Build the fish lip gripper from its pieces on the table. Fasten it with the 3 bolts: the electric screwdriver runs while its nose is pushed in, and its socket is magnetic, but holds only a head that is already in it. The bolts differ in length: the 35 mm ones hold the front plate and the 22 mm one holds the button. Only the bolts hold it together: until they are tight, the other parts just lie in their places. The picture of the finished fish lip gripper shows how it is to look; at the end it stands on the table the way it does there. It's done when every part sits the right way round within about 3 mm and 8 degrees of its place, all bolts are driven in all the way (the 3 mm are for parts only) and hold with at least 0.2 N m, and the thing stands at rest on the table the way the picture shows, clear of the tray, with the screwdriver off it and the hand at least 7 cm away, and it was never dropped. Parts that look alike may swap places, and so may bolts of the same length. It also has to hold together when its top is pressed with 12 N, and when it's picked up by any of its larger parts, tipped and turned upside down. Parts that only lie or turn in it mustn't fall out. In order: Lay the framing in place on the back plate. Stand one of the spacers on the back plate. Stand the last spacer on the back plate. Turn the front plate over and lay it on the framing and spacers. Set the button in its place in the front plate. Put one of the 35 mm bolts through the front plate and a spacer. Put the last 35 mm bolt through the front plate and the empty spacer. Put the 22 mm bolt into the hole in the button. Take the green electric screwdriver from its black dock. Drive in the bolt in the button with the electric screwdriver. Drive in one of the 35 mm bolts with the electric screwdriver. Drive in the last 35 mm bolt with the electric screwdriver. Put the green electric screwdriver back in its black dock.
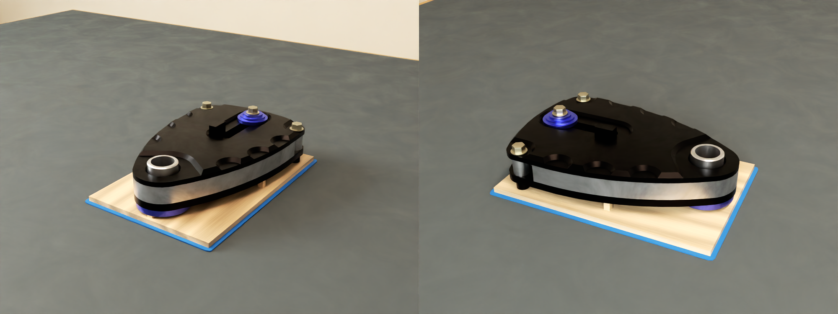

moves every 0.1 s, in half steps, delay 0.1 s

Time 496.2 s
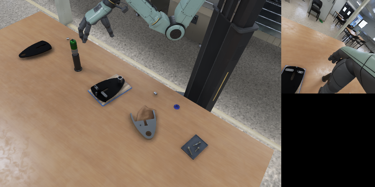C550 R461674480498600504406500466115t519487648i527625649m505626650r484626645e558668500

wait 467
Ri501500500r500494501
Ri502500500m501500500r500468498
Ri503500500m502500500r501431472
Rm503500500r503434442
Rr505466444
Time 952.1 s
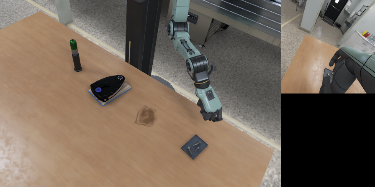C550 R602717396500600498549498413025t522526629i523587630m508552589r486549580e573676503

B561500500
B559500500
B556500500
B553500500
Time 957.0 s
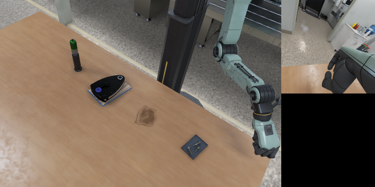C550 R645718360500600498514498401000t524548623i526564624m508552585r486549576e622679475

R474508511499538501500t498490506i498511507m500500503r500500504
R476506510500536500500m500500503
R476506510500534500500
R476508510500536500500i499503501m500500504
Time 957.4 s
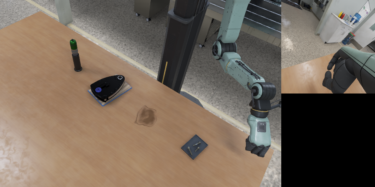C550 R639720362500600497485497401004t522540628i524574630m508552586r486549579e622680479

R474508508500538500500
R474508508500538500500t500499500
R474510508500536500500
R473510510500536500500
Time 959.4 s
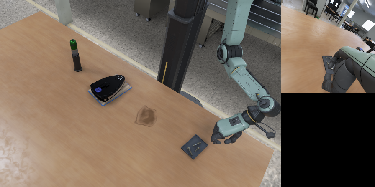C550 R610731375498600496400498501007t522537629i524575631m508552589r486549579e625676467

R473512510500536500500
R474514511500536500500
R474514508500538500500
R474512508501536499500
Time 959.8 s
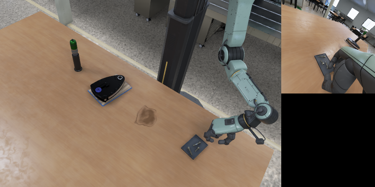C550 R604734377497600497404498530007t522537629i524575631m508552589r486549579e624674460

R476512507501534499500
R476514510500536500500
R474514511500538500500
R474516508500536497500
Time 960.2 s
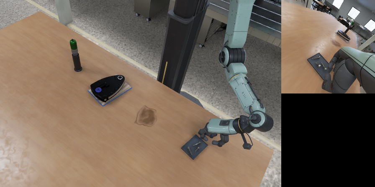C550 R599737380496600498416498555007t522537629i524575631m508552589r486549579e622671454

R474516508501536499500
R476516507500534500500
R479516507500530500500
R483520505500524500500
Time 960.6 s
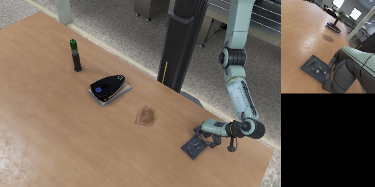C550 R595740381496600498432499573007t522537629i524575631m508552589r486549579e620668448

R487522504499518499500
R494518503499510499500
R499512501
R500506500
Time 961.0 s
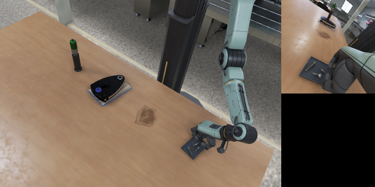C550 R592745382497600498443499582007t522537629i524575631m508552589r486549579e618665444

hold
hold
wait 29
R500502500
R500506500
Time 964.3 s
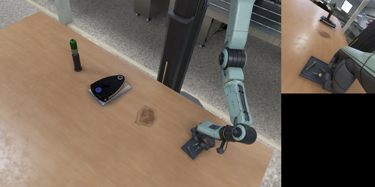C550 R592746382497600498443500582007t522537629i524575631m508552589r486549579e618665444

R500508500
R499512501
R499514501
R499514501
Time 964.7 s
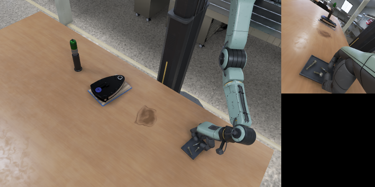C550 R592748382497600498443499582007t522537629i524575631m508552589r486549579e618665443

R500510500
R500506500
hold
hold
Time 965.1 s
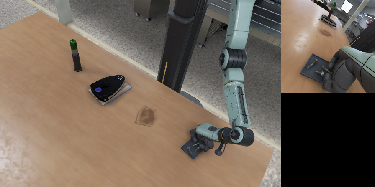C550 R592750382497600498443499582007t522537629i524575631m508552589r486549579e618664442

Rt500502500i500498500
Rt500505500i500495500
hold
Ri501495500
Rt500502500i500495500
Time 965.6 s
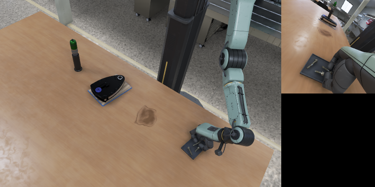C550 R592750382497600498443499582000t522542629i524570631m508552589r486549579e618664443

Rt500502500i500495500
Rt500503500i500495500
Rt500504500i500496500
Rt500500499i500499500
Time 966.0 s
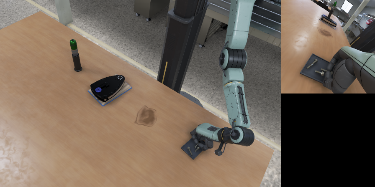C550 R592750382497600498443500582000t522544629i525565631m508552589r486549579e618664443

Rt501502498i501498498m500500499r500500499
Rt501504497i501496497m500499496r500500496
Rt501505497
Rt501505498i501495498m500500496r500500497
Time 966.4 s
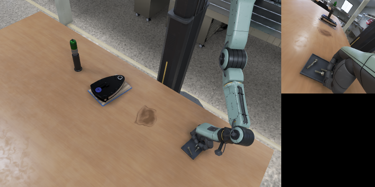C550 R592750382497600498443499582000t522545628i525564630m508552586r486549576e618664443

Rm500500496r500500497
Rm500500496r500500497
Rm500500496r500501497
Rm500500496r500501497
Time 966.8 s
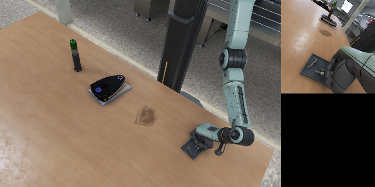C550 R592750382497600498443500582000t522545628i526564630m508552581r486549572e618664443

Rt500505498m500500496r500501497
Rm500501497r500501497
Rt501505498
Rm500502499r500501498
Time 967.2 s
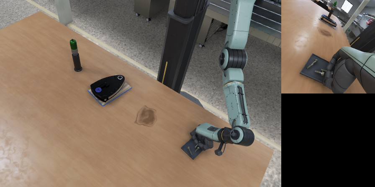C550 R592750382497600498443500582000t522545628i526564630m508553577r486551568e618664443

Rm500501499r500501499
Rm500501499
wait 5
Ri500495497
hold
hold
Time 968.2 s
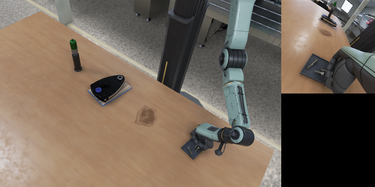C550 R592750382497600498443500582000t522545628i525564630m508554576r486552568e618664443

hold
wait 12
Rt501505499
hold
hold
